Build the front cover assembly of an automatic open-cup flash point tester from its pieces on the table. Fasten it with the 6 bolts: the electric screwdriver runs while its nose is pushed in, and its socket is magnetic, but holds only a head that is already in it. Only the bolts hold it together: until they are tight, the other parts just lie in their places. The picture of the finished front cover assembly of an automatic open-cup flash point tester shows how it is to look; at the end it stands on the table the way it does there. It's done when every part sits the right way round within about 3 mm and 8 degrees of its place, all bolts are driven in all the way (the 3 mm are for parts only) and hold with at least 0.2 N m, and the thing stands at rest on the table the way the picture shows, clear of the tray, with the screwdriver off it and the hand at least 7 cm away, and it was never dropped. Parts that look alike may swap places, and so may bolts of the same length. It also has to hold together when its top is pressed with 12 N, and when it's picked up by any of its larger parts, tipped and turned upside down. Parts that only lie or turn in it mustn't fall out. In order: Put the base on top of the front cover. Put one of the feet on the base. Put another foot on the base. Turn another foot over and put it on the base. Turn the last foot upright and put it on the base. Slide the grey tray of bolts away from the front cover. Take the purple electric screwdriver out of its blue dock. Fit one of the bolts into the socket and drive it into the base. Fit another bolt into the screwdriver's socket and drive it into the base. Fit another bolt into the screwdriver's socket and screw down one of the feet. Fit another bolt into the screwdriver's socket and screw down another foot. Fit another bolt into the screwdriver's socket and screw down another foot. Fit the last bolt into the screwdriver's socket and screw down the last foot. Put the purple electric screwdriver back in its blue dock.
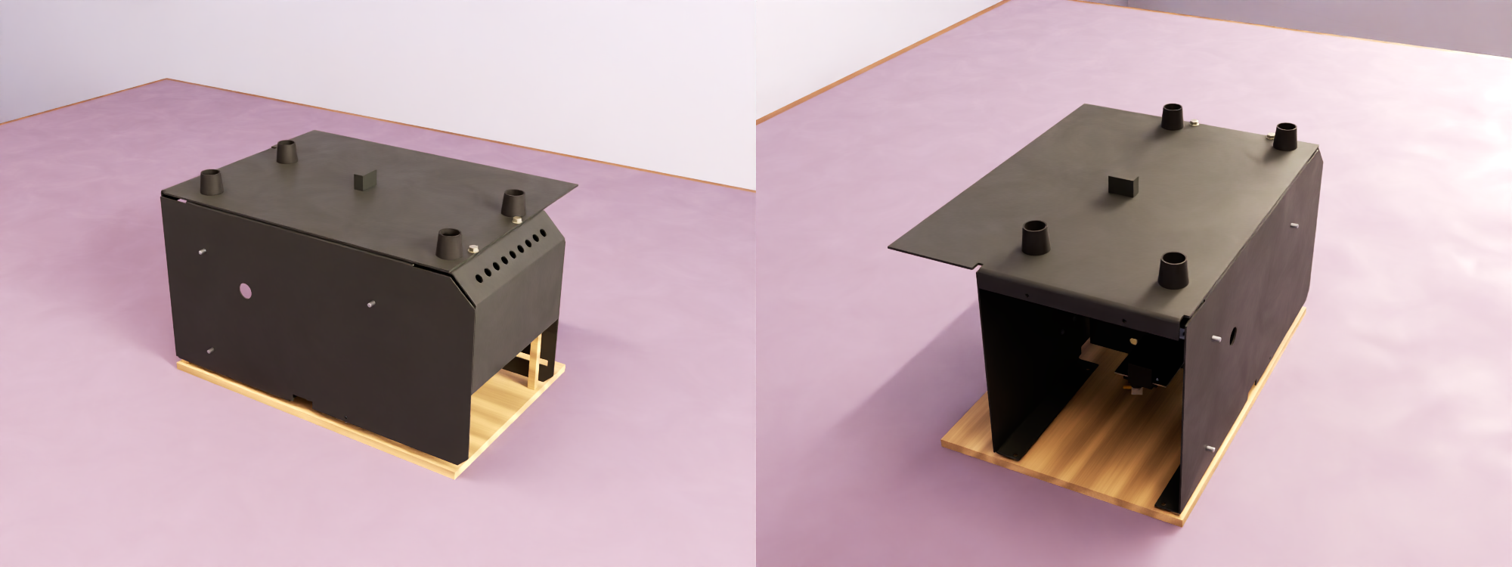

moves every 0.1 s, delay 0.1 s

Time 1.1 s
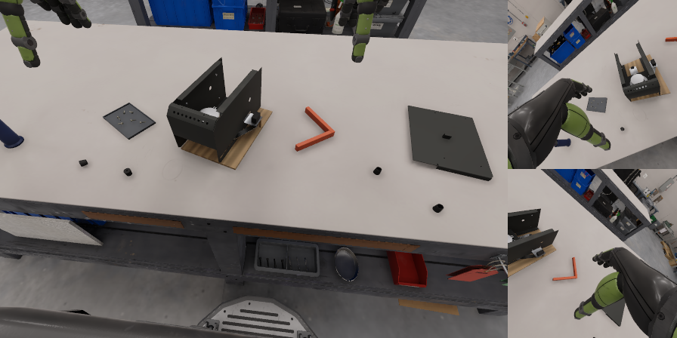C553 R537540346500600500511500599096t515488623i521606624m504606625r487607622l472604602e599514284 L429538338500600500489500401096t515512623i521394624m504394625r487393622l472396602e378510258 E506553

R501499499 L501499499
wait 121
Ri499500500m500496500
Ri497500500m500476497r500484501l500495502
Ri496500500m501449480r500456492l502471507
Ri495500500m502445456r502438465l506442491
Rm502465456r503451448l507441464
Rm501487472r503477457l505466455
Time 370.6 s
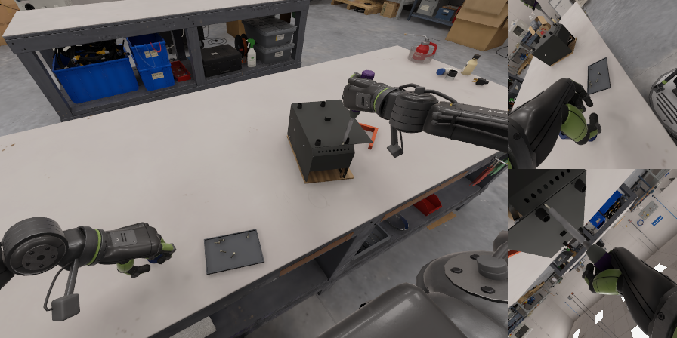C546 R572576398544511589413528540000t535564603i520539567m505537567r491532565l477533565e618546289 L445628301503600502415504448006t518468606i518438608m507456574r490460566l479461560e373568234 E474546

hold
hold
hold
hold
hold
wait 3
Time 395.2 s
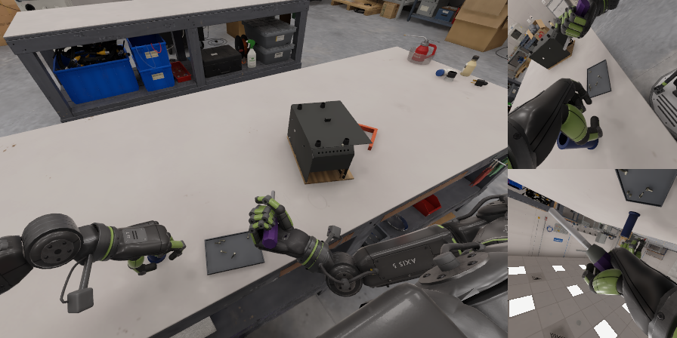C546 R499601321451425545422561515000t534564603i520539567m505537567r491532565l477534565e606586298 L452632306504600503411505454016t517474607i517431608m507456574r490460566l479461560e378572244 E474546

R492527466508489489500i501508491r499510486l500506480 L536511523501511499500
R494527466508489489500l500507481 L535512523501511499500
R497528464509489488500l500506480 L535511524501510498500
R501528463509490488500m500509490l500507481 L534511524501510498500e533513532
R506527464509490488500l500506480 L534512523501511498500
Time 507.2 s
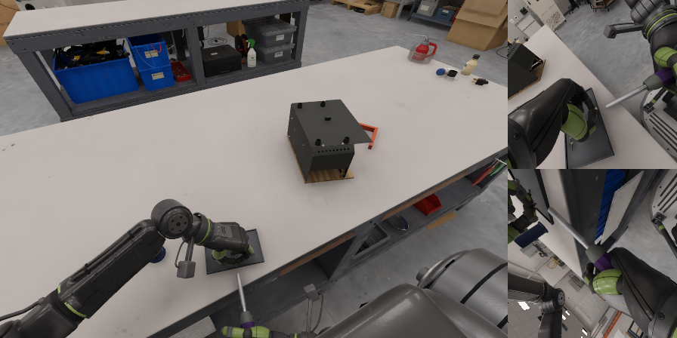C546 R482641268409460491459589519000t535564603i520539566m506537567r491532564l477534564e603606268 L487647311506599489403503477000t518459605i519447607m506455564r490458557l478458552e411605257 E474546

Rl501507482 L500504498500501500500
Rl500507480
Rl500507482
Rl500506480
Rl500507482
Rl500507480
Rl500507482
Ri500508491l500507480
Rl501507482
Rl500507480
Rl500507482 L499502499
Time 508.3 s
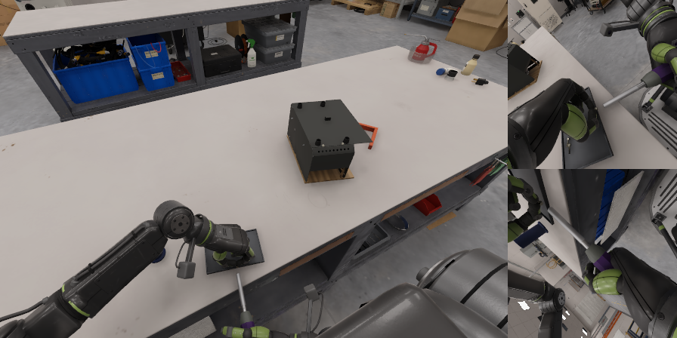C546 R482641268409460491459589519000t535564603i520539567m506537567r491532564l477534564e603606268 L488649310506599488402503479000t518459605i519447607m506455564r490458557l478458552e412605257 E474546

Rl500506480 L499504498501500500500
Rl500507482 L499505498
Rl500506480 L499504498
Rl501507482
Rl500507480
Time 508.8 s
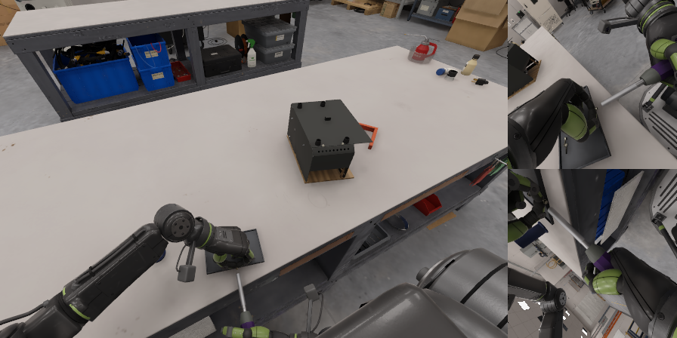C546 R482641268409460491459589519000t535564603i520539567m506537567r491532564l477534564e603606268 L488650310506599489402504479000t518459605i519447607m506455564r490458557l478458552e412606257 E474546

Rl501507482
Rr499511488l500506480
Rl500507482
Rl500506480 Li501504498
Rl501507482 L500502499t501495498i501505497
Rm499509490l500506480 L500503499m500500499r500499499
Ri501507490l500507482 Ll501500499
Rl500506480 L499503499
Rl501507482
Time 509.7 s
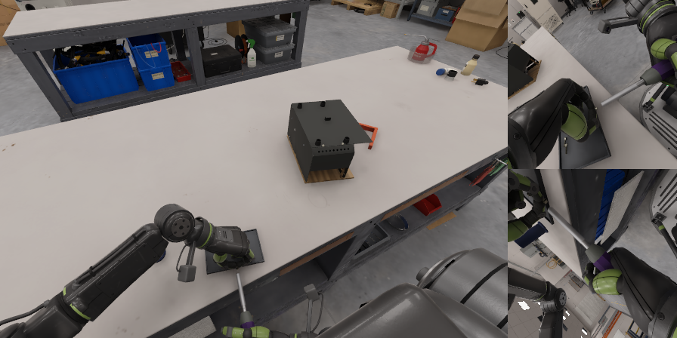C546 R482641268409460491459589519000t535564603i520539566m505537567r491532564l477534564e603606269 L488651310506599489402504479000t518459605i519447607m506455563r490457556l478458551e412606257 E474546

Rl500507480
Rl501507482
Rl500506480
Rl500507482
Rl500506480
Rr498510487l500507482
Rl500506480
Rl500507482
Rl500506480
Rl501507482
Rl500507480
Ri501508491m500509490l501507482
Rl500506480
Rl500507482
Rl500506480
Rr499511487l501507482
Rl500507480
Rl501507482
Rl500506480 Li501505498
Rl500507482
Rl500506480
Rl500507482
Rl500506480
Rl500507482
Rl500506480
Rl501507482
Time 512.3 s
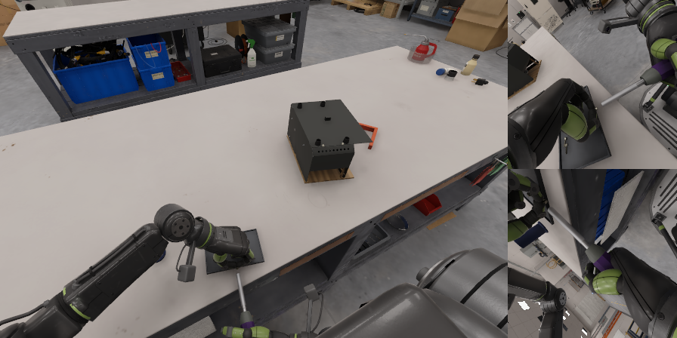C546 R482641268409460491459589519000t535564603i520539566m506537567r491532564l477534564e603606269 L488651310506599489402504479000t518460605i519447607m506455563r490457556l478458551e412606257 E474546

Rl500507480
Rl501507482
Ri500508491l500506480
Rl500507482
Rl500506480
Rl500507482
Rl500506480
Rl500507482
Rl500506480
Rl501507482
Rl500506480
Rl501507482
Rr498510487l500506480
Rl500507482
Rl500506480
Rl500507482
Rl500506480
Rl501507482
Ri501507490l500507480
Rl501507482
Rl500506480
Rl500507482
Rl500506480
Rl501507482
Rl500506480
Rl500507482
Rl500506480
Rl501507482
Rl500507480
Rl501507482
R499501502i501508491l500506480
R499502505l500507482
R499502506l500506480
R499501505l500507482
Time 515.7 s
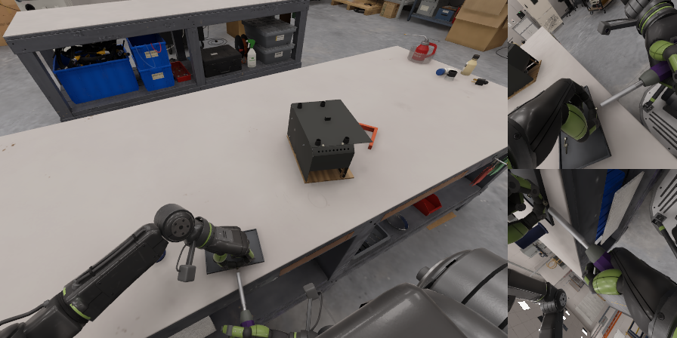C546 R482642269409460491459589519000t535564603i520539566m506537567r491532564l477534564e602606270 L488651310506599490402504479000t518460605i519447607m506455563r490457556l478458551e412606257 E474546

R499500503l500506480
R499499502l500507482
R499499502l500506480
R499500502r499511488l501507482
R499500502l500507480
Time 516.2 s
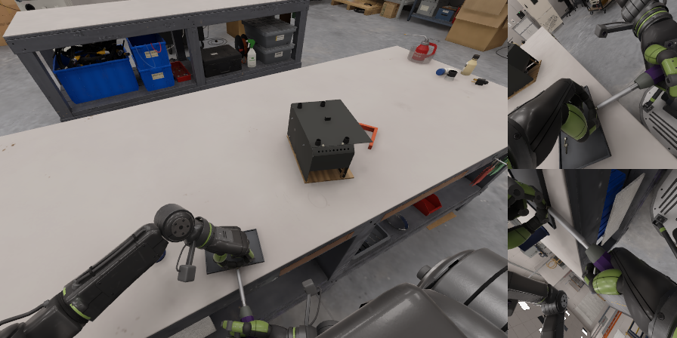C546 R481642271409460491459589519000t535564603i520539566m506537567r491532564l477534564e602606272 L488650310506599490402504479000t518460605i519447607m506455563r490457556l478458551e412606257 E474546

R499499502l501507482
R498499504l500506480
R497499506l500507482
R497499508l500506480
R496499509l501507482
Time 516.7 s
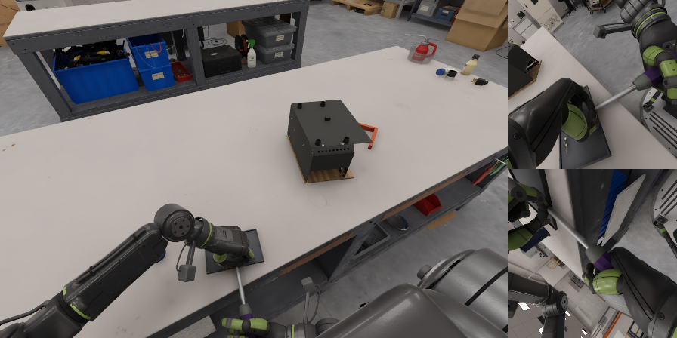C546 R481642273409461491459589520000t535564603i520539566m506537567r491532564l477534564e602606272 L488650311506599490402504479000t518460605i519447607m506455563r490457556l478458551e412606257 E474546

Rm499509490l500506480 Lt501495497
R498499505l501507482
Ri500508491l500506480 Lt501496498i500504498
Rl501507482 Lt502495498
Rl500506480 Li501504498
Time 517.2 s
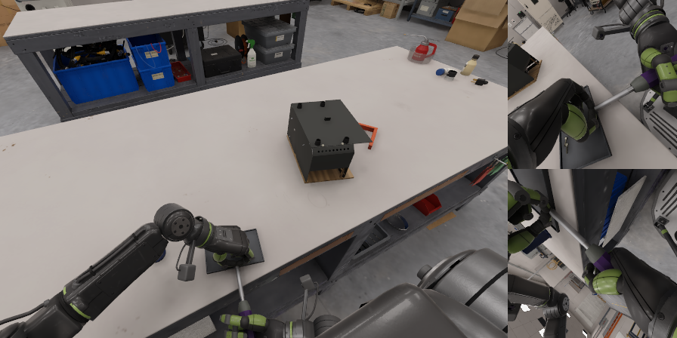C546 R480642274408461491460589520000t535564603i520539567m505537567r491532564l477534564e601607272 L488650311506599490402504479000t517459605i519447607m506455563r490457556l478458551e412606257 E474546

Rr499510487l501507482
R499499502l500506480 Li501505497
R500499499l501507482
R501499498l500506480
R501499498l501507482 Li501504498
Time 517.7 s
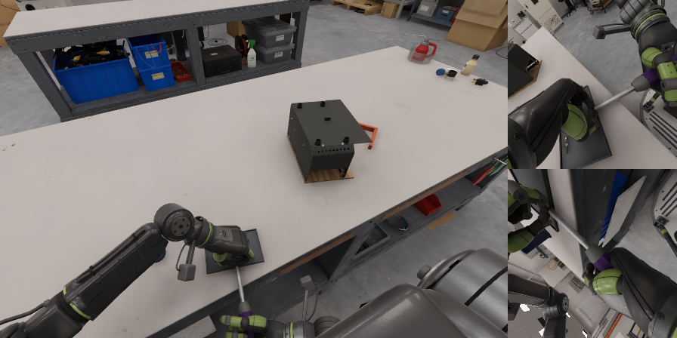C546 R480642273408461491460589520000t535564603i520539567m505537567r491532564l477534564e602606272 L488650311506599490402504479000t517459605i519447607m506455563r490457556l478458551e412606257 E474546

R501499498l500506480 Lt502496498
R501499497m500509490l500507482 Lt501496498l500500501
R500499497i501507490l500506480 Lm500500501
Rl500507482
Rl500506480 Lt500495498i500505498
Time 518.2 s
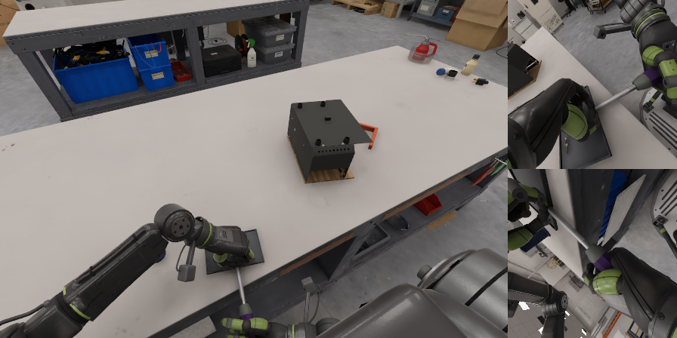C546 R481642272409460490459589520000t535564603i520539566m505537567r491532564l477534564e602606272 L488651310506599489402504479000t519459605i520447607m506455563r490457556l478458552e412606257 E474546

Rr498510487l500507482 Lm500500499
Rl500506480 Ll500500499
Rl501507482
R499499500l500506480
R499499501l501507482 Li501504498
Rl500506480 Lt500498499i500502499
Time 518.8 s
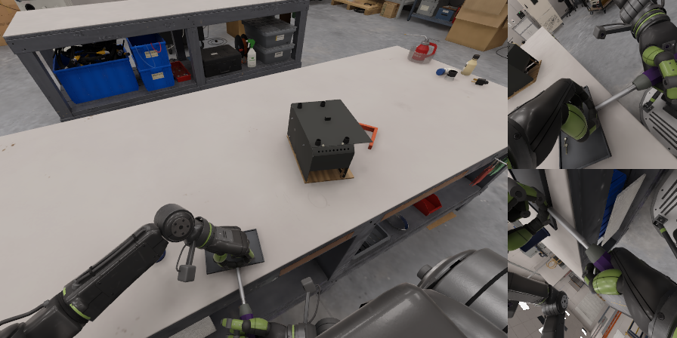C546 R481642272409460491459589519000t535564603i520539566m505537567r491532564l477534564e602606272 L488650310506599490402504479000t518459606i519447607m506455563r490457556l478458551e412606257 E474546

R499499501l501507482 Lt500501500i500499500
Rl500506480 Lt500503500i500497500
Rl500507482 Lt500504500i499496500
Rl500506480
Rl500507482 Lt500504501
Ri501508491l500506480 Li499497502
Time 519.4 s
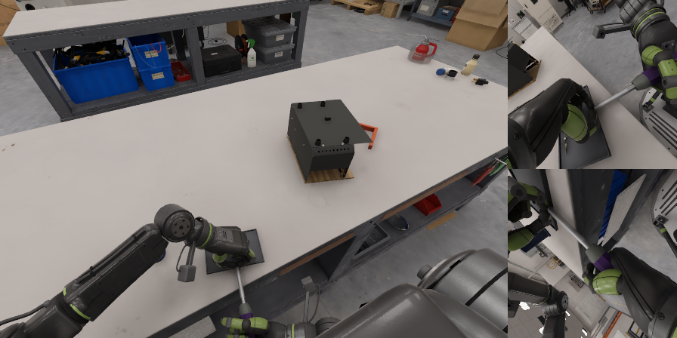C546 R481642273409460491459589519000t535564603i520539566m505537567r491532564l477534564e602606272 L488651310506599489402504479000t518462604i519444606m506455563r490457556l478458551e412606257 E474546

Rl501507482 Lt500505502i499496502
Rl500506480 L499501498t501505503i499495502
Rl501507482 L499500498t501506503i499494503m500500501r500500501l500500501
Rl500506480 L499499499t501507503i499493503m500501505r500500503l500500503
R499499500l501507482 L499498499t500507502m500500506r500502506l500501503
Rl500506480 L499494500t499506502i499496501m500500506r500501503l501502505
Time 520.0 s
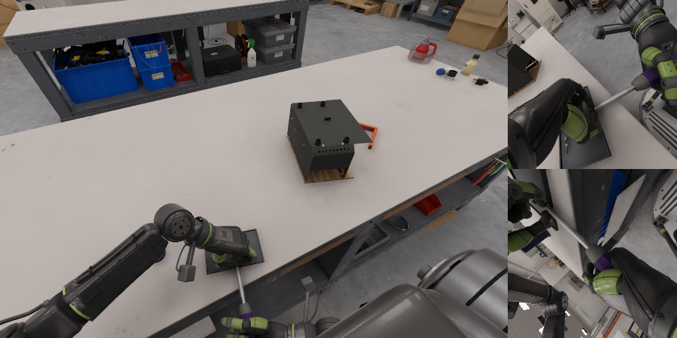C546 R481642273409460491459589519000t535564603i520539566m505537567r491532564l477534564e602606272 L488650310506599489402503479006t519468606i518438608m506456566r490457558l478458553e412606257 E474546

Rl500507482 L498489502t499503501m500500507r500502506l501502506
R500498496l500506480 L498485503t499498499i500503498r500501505
R501497492l500507482 L498484503t500493497i501507497m500501501r500501502l501500501
R501495490l500506480 L499488502t500492496i501508496m500500497r500500497l501500497
R501494489l500507482 Li501506498r500500497l501500497
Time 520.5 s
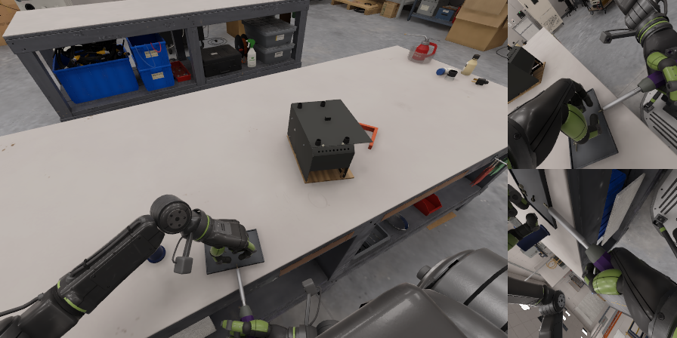C546 R481641270409460491459589519000t535564603i520539566m505537567r491532564l477534564e603606270 L487644311506599489402503479003t518466605i518441606m507457572r490459563l479461558e411604259 E474546

R500495492l500506480 Lt500497499m500500497r500500497l501500498
Rl501507482 Lt500503502i499496503m500501503r500500504l500500502
Rl500506480 Li499495502l500501502
R500499499l501507482 Lm500500505l500500502
Rl500506480 Lm500499502l500500502
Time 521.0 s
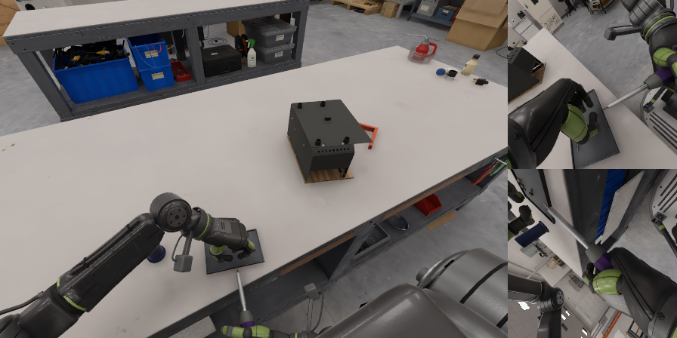C546 R482640268409460491459589519000t535564603i520539566m505537567r491532564l477534564e603605268 L487644312506599489402503479003t518467606i518439608m507457573r490460565l479461558e411604259 E474546

Rr499511488l501507482
Rl500506480
Rl500507482
Ri500508491l500506480
Rl500507482
Rl500506480
Rl501507482
Rl500506480
Rl501507482
Rl500506480
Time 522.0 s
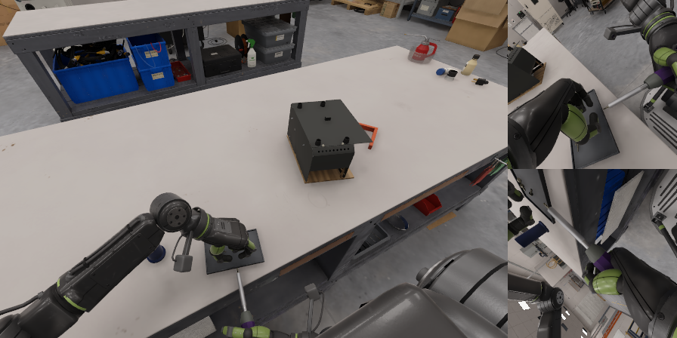C546 R482640268409460491459589519000t535564603i520539567m505537567r491532564l477534564e603605268 L487644312506599489402503479005t518467606i518438608m507457574r490459566l479461559e411604259 E474546

Rl500507482
Rr498510487l500506480
Rl500507482
Rl500506480
Rl501507482
Rl500506480
Rl501507482
Ri501507491l500506480
Rl501507482
Rl500506480
Rl500507482
Rl500506480
Rl500507482
Rr499511487l500506480
Rl501507482
Rl500506480
Rl501507482
Rl500506480
Rl501507482
Rl500506480
Ri501507490l500507482
Rl500506480
Rl500507482
Rl500506480
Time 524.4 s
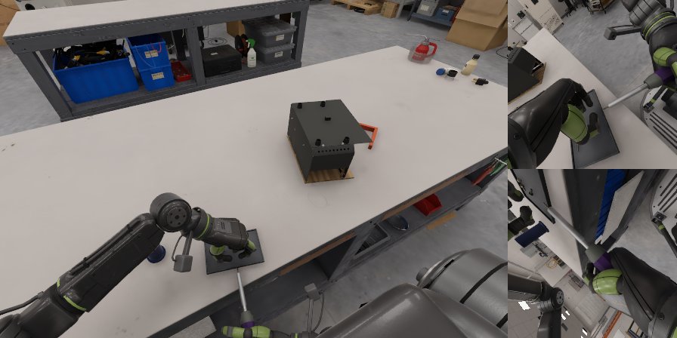C546 R482640268409460491459589519000t535564603i520539566m505537567r491532564l477534564e603605268 L487644312506599489402503479005t518467606i518438608m507457574r490459566l479461559e411604259 E474546

Rl500507482
Rl500506480
Rl501507482
Rl500506480
Rl501507482
Ri500508491l500506480
Rl500507482
Rr498510487l500506480
Rl500507482
Rl500506480
Rl501507482
Rl500506480
Rl501507482
Rl500506480
